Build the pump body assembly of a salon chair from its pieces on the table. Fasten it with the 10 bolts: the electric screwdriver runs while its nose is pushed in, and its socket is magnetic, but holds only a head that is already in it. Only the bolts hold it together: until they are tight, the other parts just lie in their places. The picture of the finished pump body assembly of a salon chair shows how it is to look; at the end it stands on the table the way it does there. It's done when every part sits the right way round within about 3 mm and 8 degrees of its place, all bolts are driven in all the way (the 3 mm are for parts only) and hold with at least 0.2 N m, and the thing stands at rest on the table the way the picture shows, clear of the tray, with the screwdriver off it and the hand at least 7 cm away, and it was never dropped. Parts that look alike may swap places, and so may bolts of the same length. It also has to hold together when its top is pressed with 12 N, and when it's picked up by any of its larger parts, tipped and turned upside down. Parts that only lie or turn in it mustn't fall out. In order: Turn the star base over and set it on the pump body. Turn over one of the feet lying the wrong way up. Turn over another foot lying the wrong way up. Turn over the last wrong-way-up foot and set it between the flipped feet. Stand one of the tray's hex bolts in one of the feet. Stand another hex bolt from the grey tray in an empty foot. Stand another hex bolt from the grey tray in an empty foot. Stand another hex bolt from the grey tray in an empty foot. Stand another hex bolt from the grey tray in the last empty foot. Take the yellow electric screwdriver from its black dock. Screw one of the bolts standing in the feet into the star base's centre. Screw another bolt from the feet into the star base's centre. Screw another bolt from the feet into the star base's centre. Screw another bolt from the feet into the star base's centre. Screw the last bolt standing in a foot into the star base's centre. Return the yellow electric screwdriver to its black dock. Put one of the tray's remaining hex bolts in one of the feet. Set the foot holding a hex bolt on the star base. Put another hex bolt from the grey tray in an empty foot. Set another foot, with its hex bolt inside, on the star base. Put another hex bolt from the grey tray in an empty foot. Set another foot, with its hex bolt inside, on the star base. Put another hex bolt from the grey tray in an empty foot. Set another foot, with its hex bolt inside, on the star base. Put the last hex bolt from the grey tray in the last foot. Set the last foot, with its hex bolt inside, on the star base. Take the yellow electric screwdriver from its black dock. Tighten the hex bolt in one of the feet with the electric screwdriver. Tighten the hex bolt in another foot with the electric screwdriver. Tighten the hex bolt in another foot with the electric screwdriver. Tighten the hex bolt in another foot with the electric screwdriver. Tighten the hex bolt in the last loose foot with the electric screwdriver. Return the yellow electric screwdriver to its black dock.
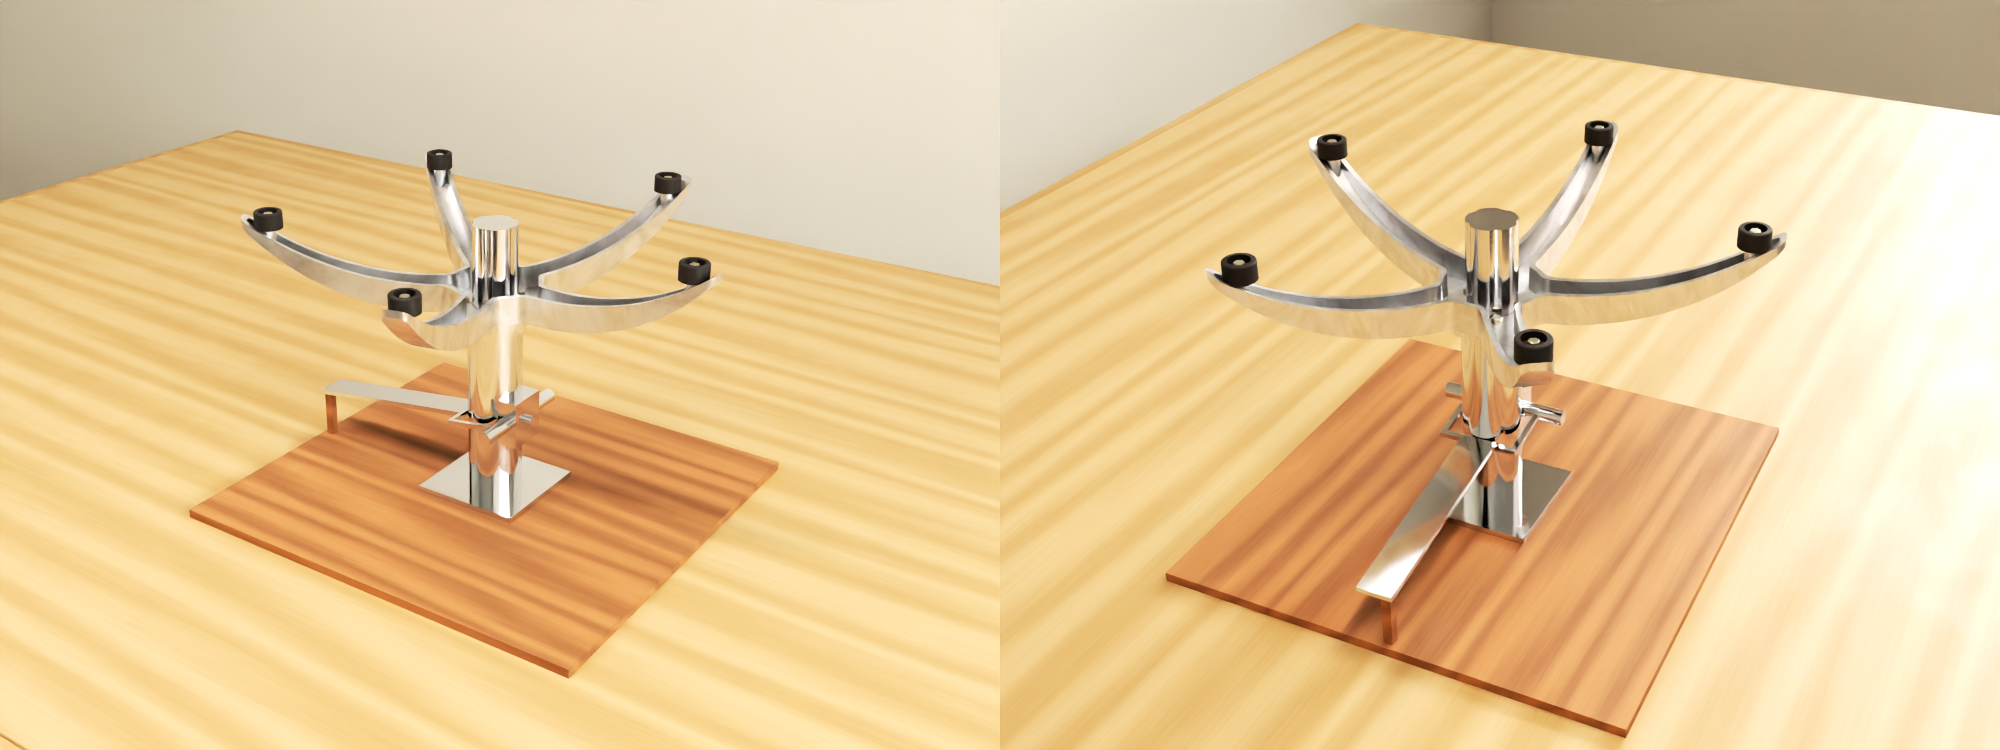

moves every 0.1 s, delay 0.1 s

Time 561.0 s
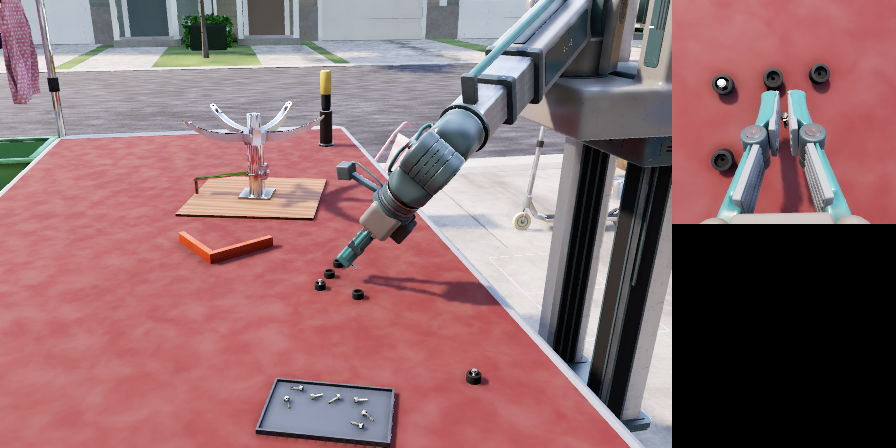C522 R508603478444575535543490590006e550551477

R492492502510493539500
R491497502508491537500
R489502502507490534500
R489507502505491526500
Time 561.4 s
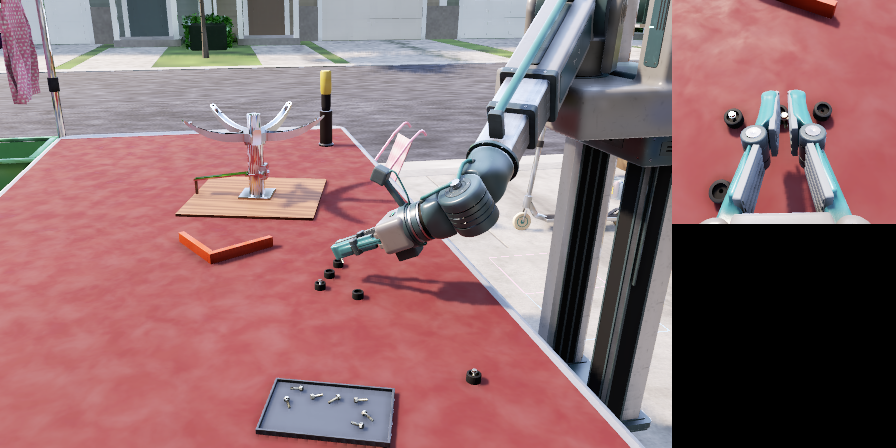C522 R505601479415538536538499592006e564569477

R489511503503494516500
R491511503
hold
hold
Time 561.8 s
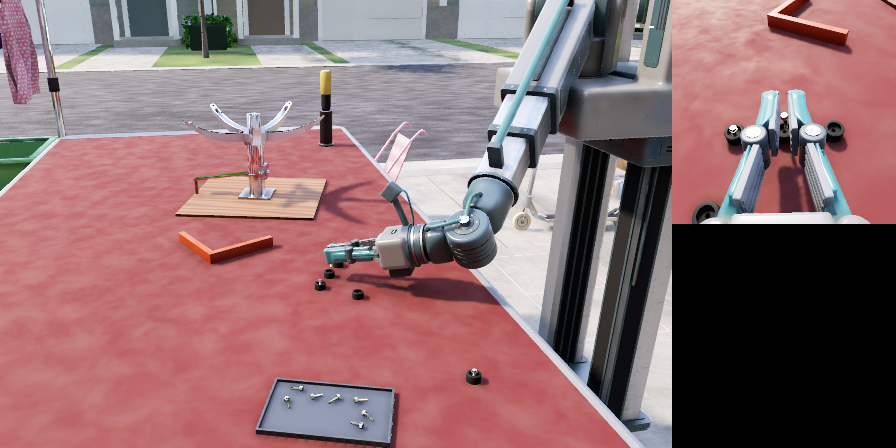C522 R503604480408524532533502594006e565577479

hold
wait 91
R500502500
R500503499
R500504499
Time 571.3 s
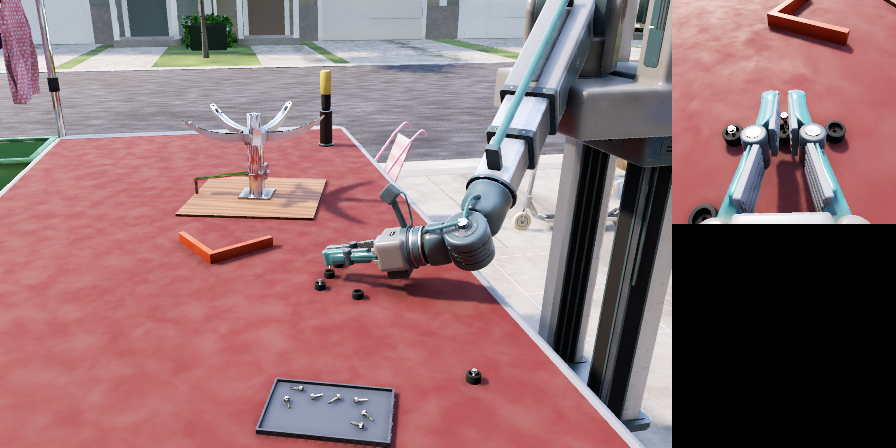C522 R502605480408524532533502594006e564578479

R499504499
R499504499
hold
R500502499
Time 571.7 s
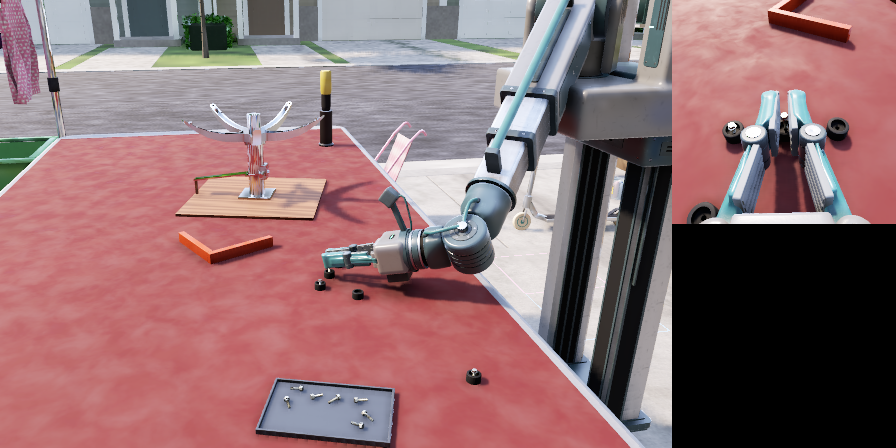C522 R502606480408524532533502594006e564580479

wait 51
R500501501
hold
R499502501
hold
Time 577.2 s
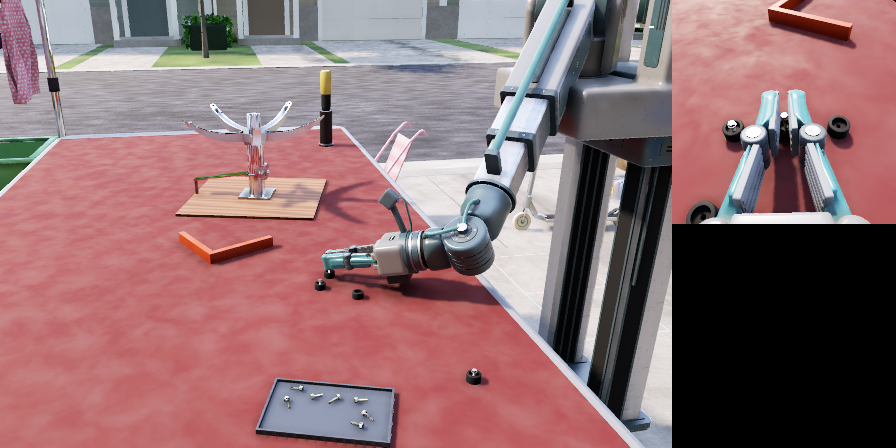C522 R502607480408524532533502594006e564580479

hold
R499502500
hold
R499503500
R499504500
hold
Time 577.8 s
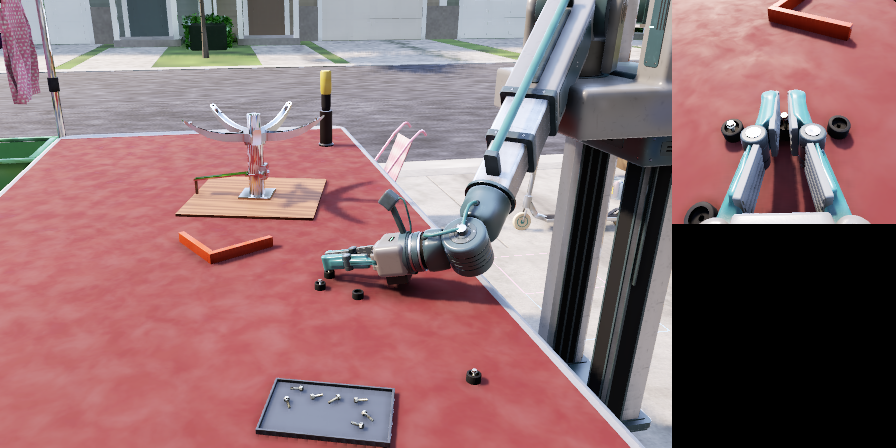C522 R502607480408524532533502594006e564581479

R499500500
hold
hold
hold
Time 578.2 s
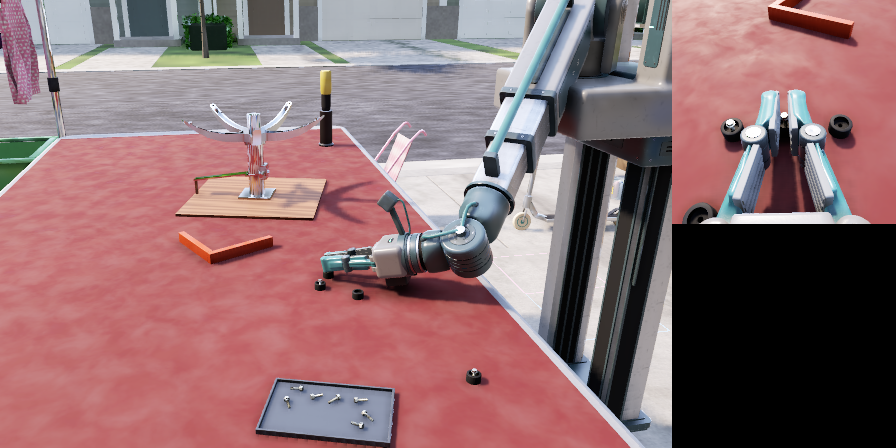C522 R502608480408524532533502594006e563581479

hold
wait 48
R500501501
hold
R499502500
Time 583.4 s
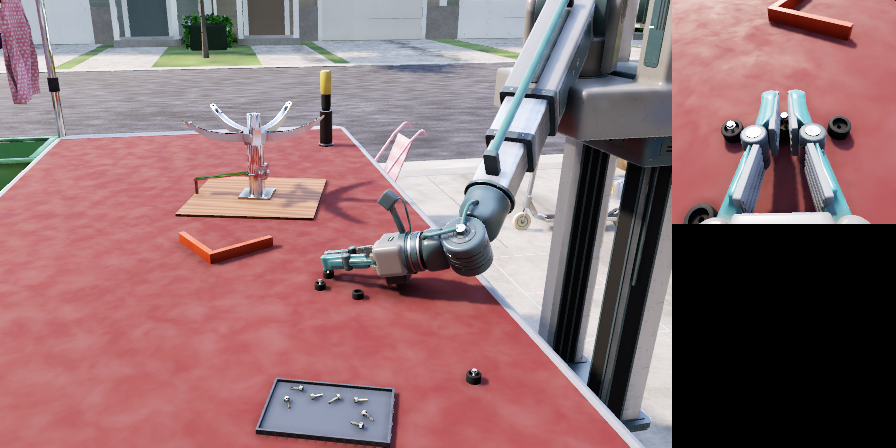C522 R502607480408524532533502594006e563580479

R499502500
hold
R500502500
hold
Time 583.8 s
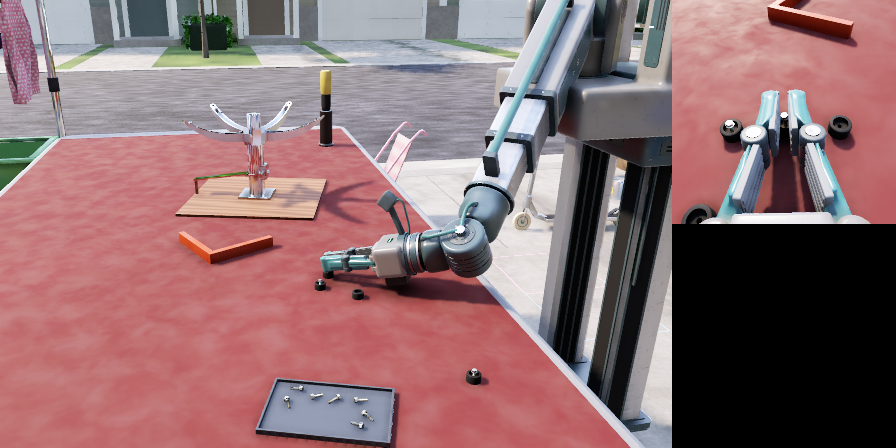C522 R501608480408524532533502594006e563581479

hold
hold
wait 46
R500500500500500500515
R500500500500500500514
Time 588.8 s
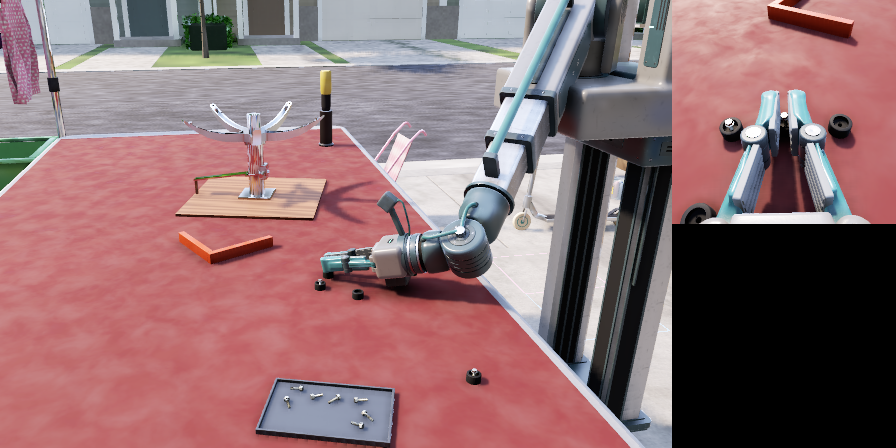C522 R501608480408524532533502594006e563581479

hold
hold
hold
R501498499
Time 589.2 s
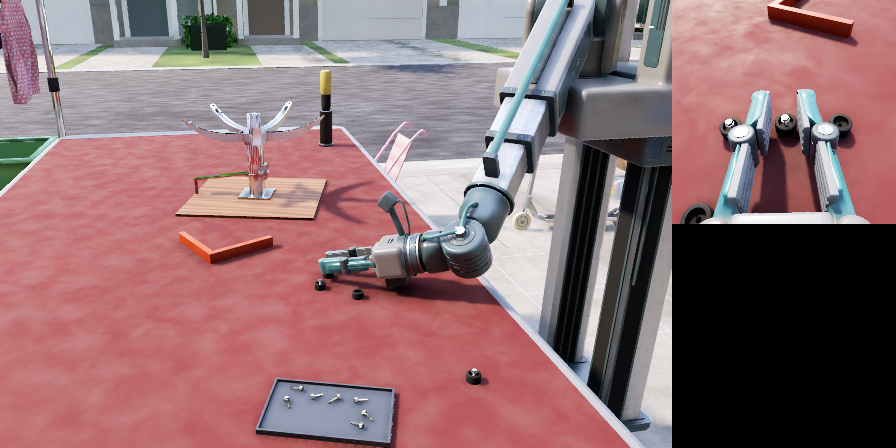C522 R501608480408524532533502594020e563581479

R502495499
R505491499
R507489499
R506491499
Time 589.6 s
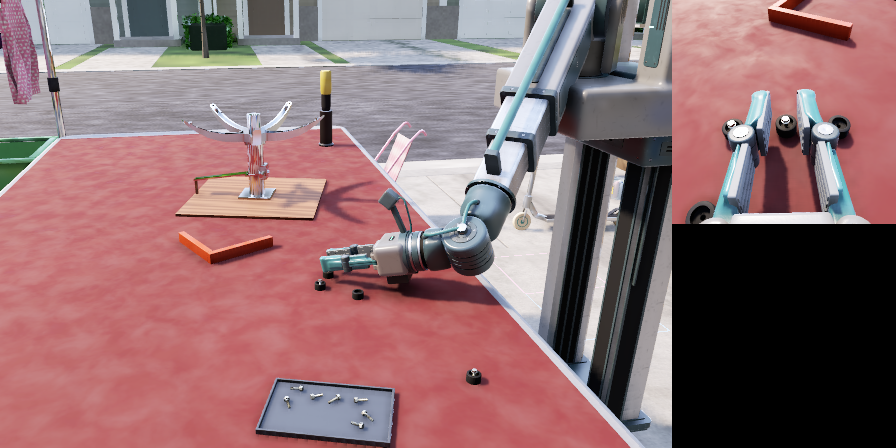C522 R503606480408524532533502594020e564579479

hold
hold
R500499499
hold
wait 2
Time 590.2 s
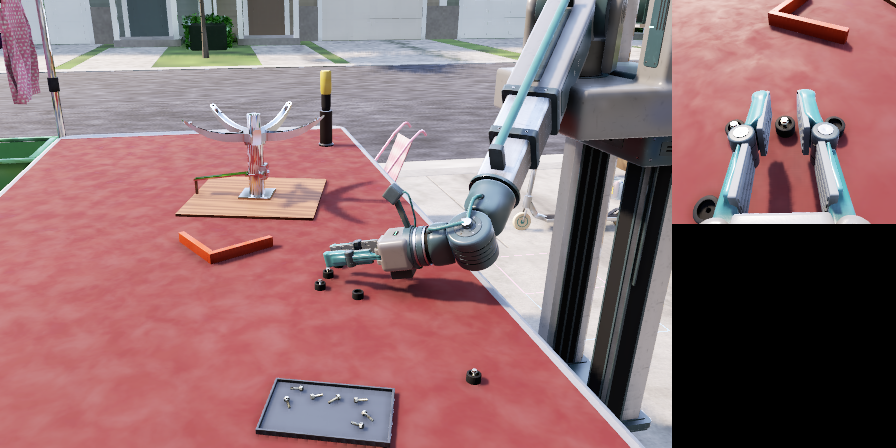C522 R504605479408524532533502594020e565578479

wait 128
R500499499500500500497
R498496493498500500500
R497491485496501499500
R494490471492503497507
R492491458489506494500
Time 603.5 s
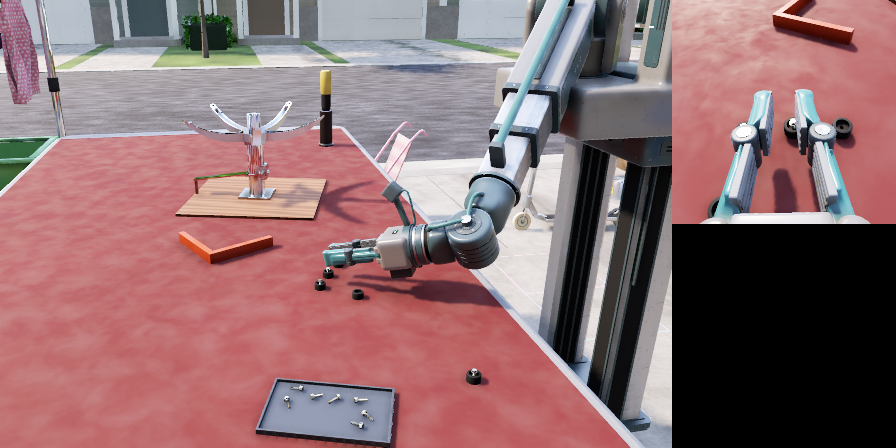C522 R503602475409527532534505594017e564575475

R489495448485508490500
R487498444482511486500
R488501443479512483500
R489502443478514481500
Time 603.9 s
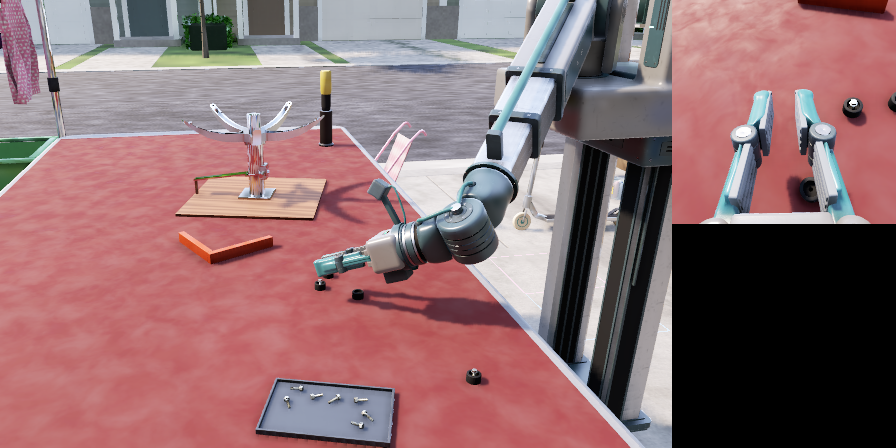C522 R500601461416541535543514589017e559570463

R491503444478514479500
R492502444478514477500
R493502445478514476500
R492501445478514475500
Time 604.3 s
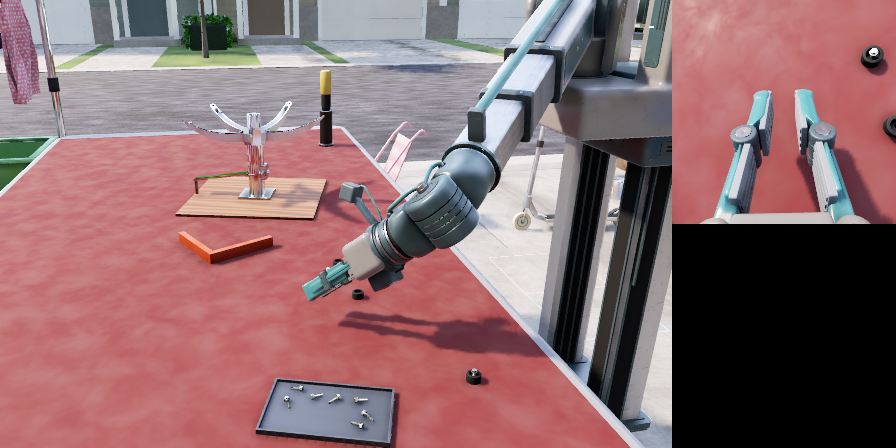C522 R497602441437570533563522574017e544556442

R492501444478513474500
R491501442478512473500
R490501441478511473500
R489501439479511473500
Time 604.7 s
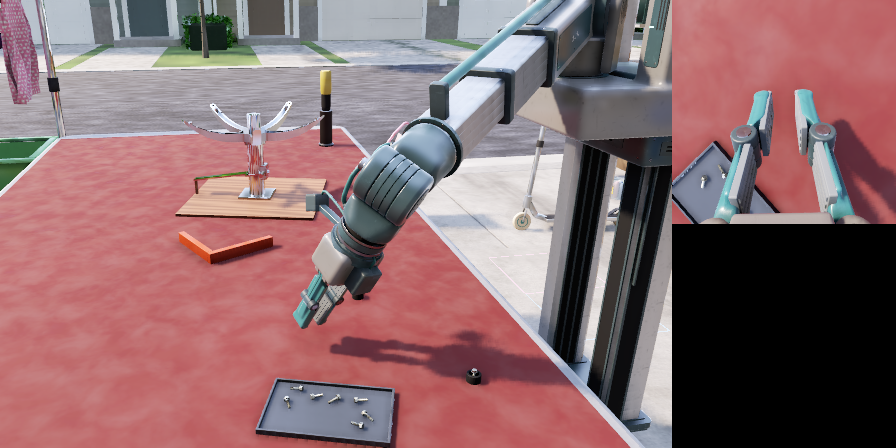C522 R494602423464591521578517560017e527546431

R489503439481509475500
R490504440484507478500
R491506446487505482500
R492507453490503486500
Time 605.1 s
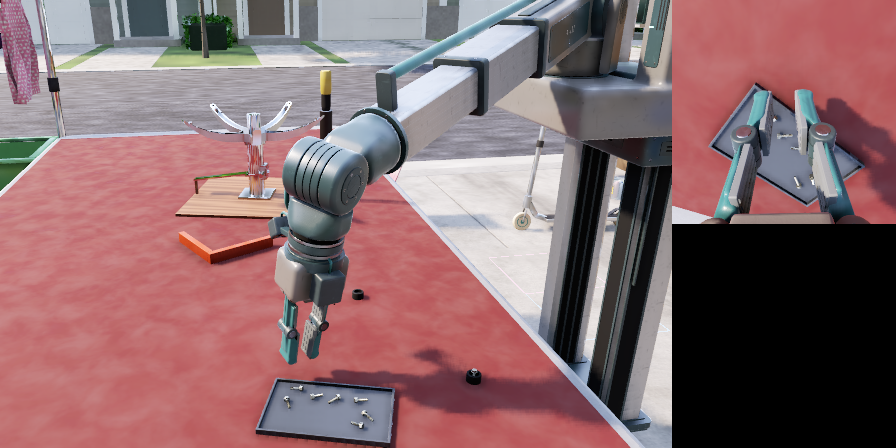C522 R491603406488599507586507551017e513544423

R493510465494502491500
R496512476496501494500
R498511487
hold
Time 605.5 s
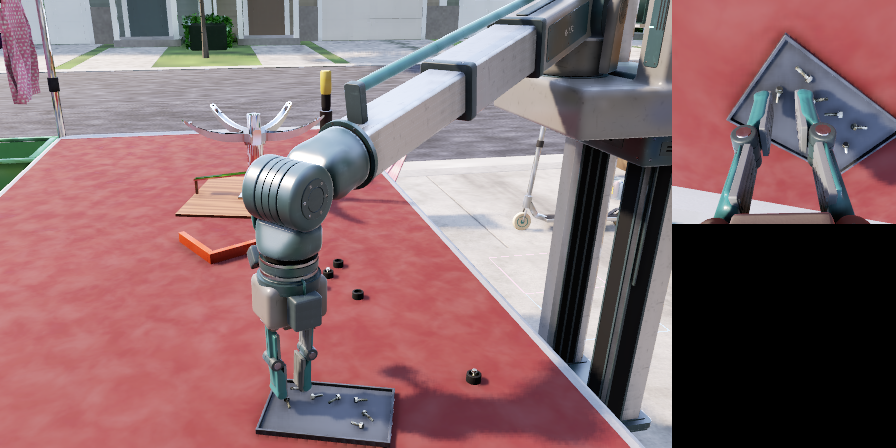C522 R489606395499600500587501548017e504546414

R500503498
hold
hold
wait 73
R500500500500500500493
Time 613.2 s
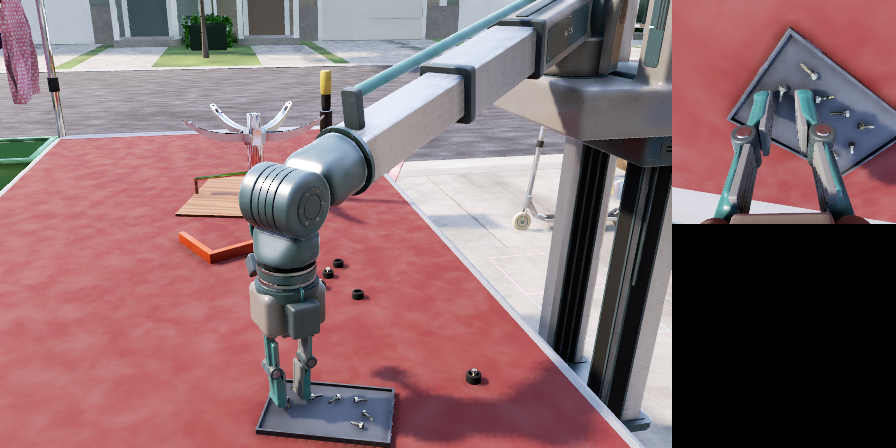C522 R489607394499600499588501548017e503547413

R499501500
R499502499501499500500
R499504499
R500506499
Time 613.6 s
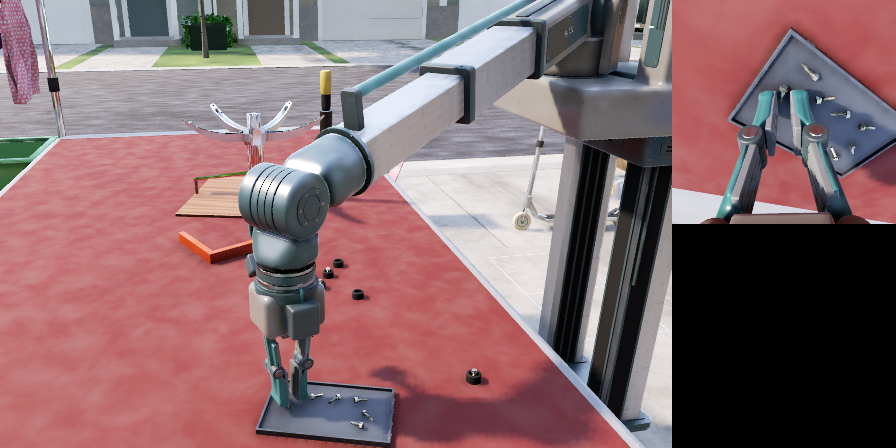C522 R489607394499600500587501549010e503548413

R501506500
R500506500
R500505500
R499504500
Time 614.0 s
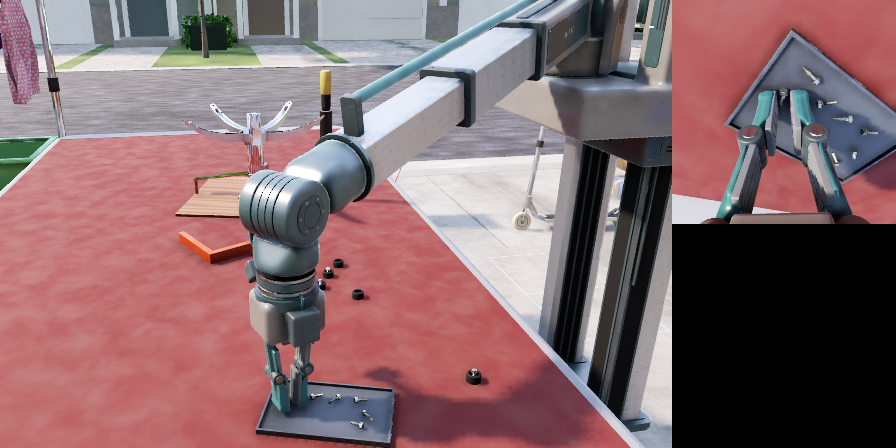C522 R489609394499600500587500549010e503549413

hold
R500501500500500500490
hold
hold
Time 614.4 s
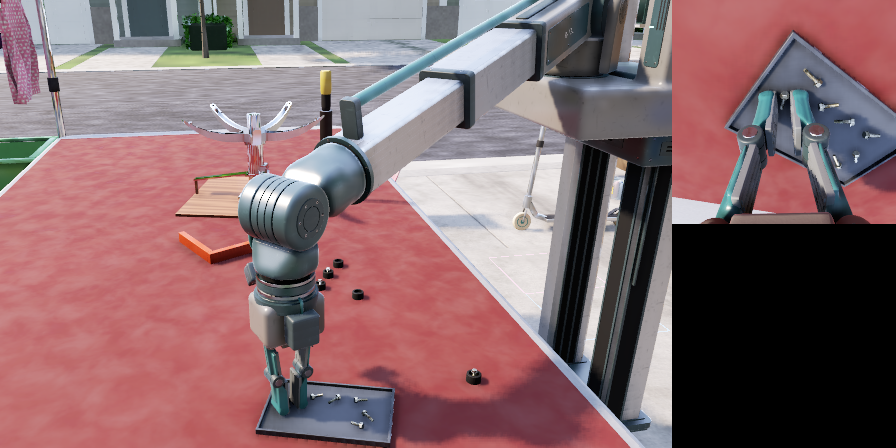C522 R489610394499600500587500549009e503550413

hold
hold
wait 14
R501494504
R502486509500499500500
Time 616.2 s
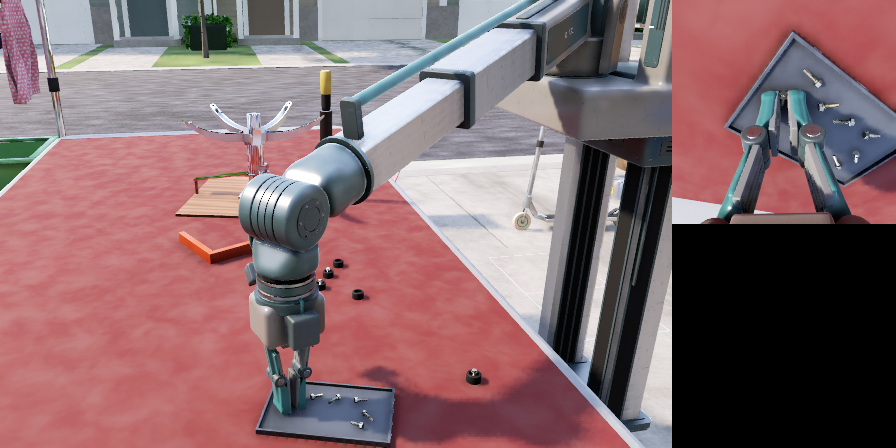C522 R489610394499600500587500549006e503550413

R507482523500497500500
R513483537500494500500
R519487552500491500500
R523490561500489500500
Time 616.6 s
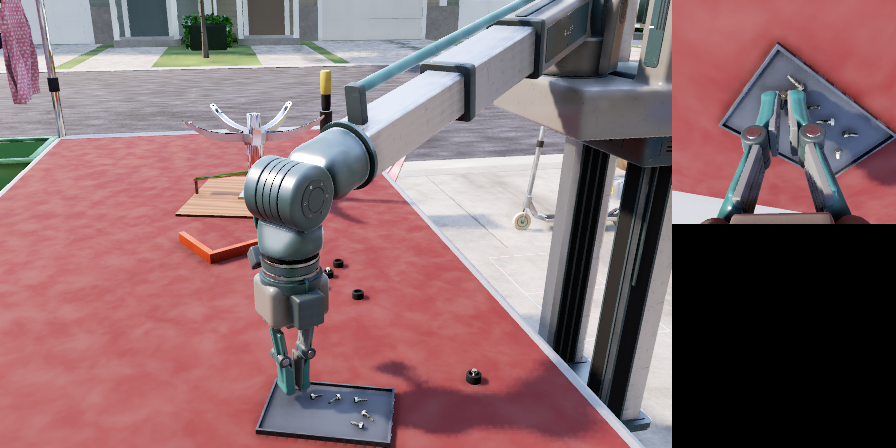C522 R491605402499600500585500552006e507545422

R524493565500487500500
R525496566500485500500
R524498565500483500500
R524498566500482500500
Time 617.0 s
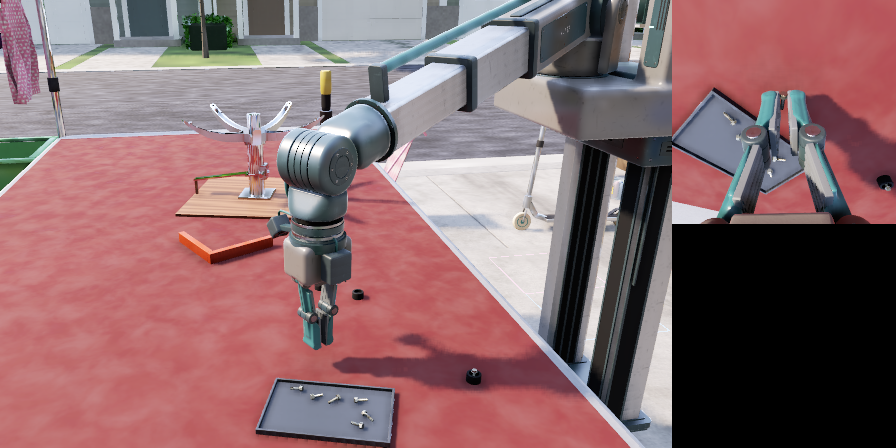C522 R497603419499600500578501562006e513543438

R523498568500482500500
R523499570501481500500
R524500569501481500500
R523502567501482500500
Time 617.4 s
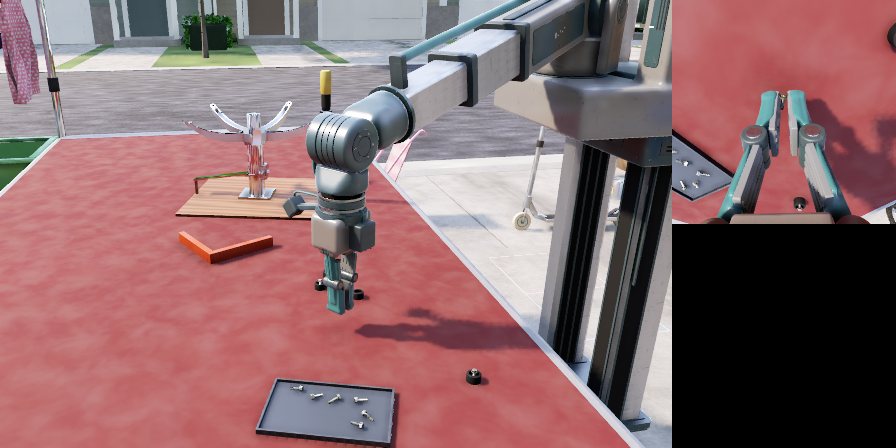C522 R504602441499600499564501577006e521542459

R523504565500483500500
R522505565500484500500
R521506563500486500500
R520507559500488500500
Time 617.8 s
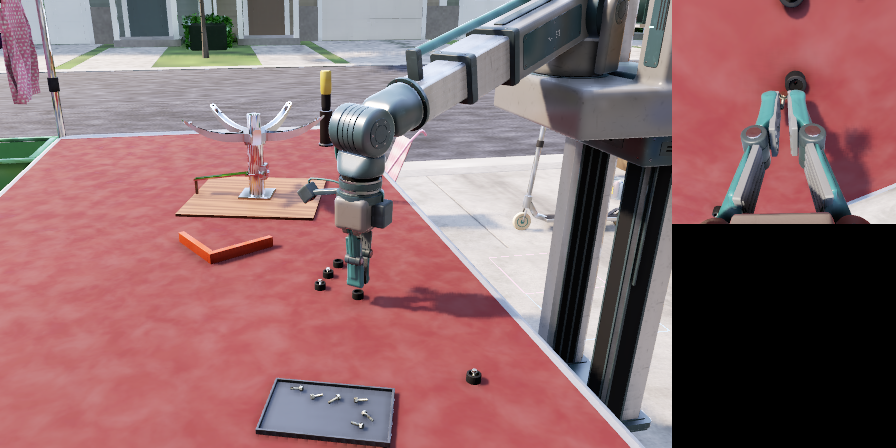C522 R511603462499600499548501588006e529542479

R518508552501491500500
R516509544501493500500
R512511532501495500500
R508513521
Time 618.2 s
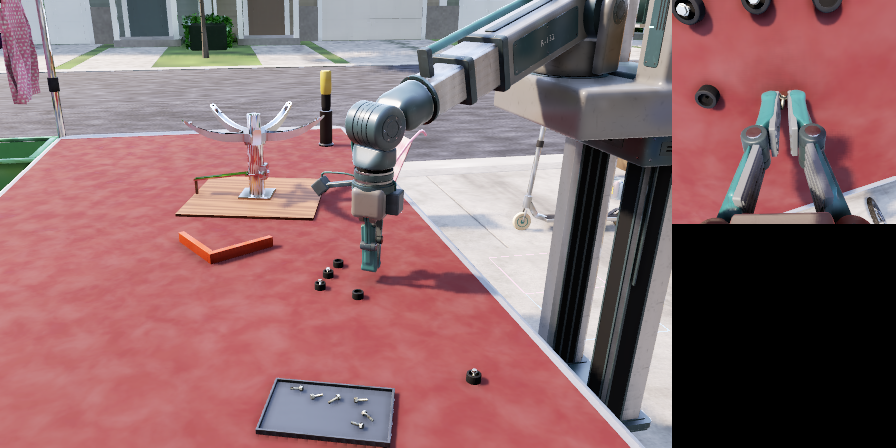C522 R517606480499600499537501593006e535544495

R504512512
hold
hold
hold
